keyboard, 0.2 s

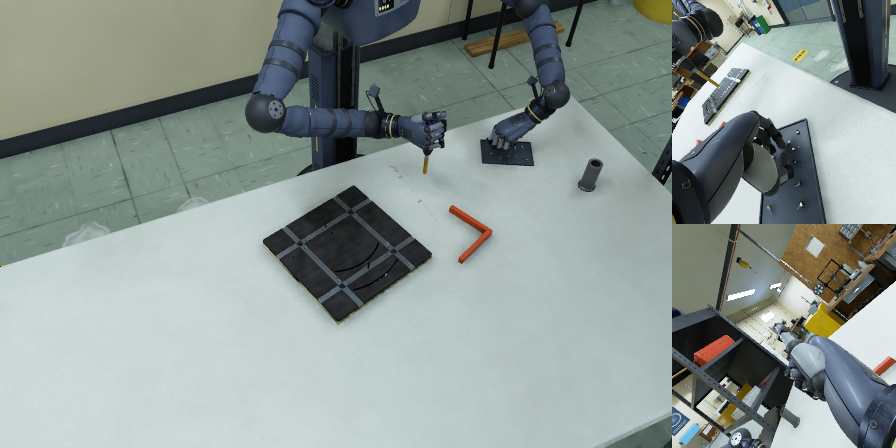R 291 1102 1264, 96 -14 25, 23 -17 -96, 0, tips 67 94 80, 22 35 69, 6 30 60, -11 27 57, -28 41 72. L 483 1355 1423, -5 100 -1, 97 6 22, 0, tips 17 -36 106, 18 -59 108, 6 -44 74, -10 -40 66, -21 -39 59. Base. Camera 1369, 0 77 64, 100 0 0

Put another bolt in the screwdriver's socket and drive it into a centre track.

R> d18 f1 s1 q6
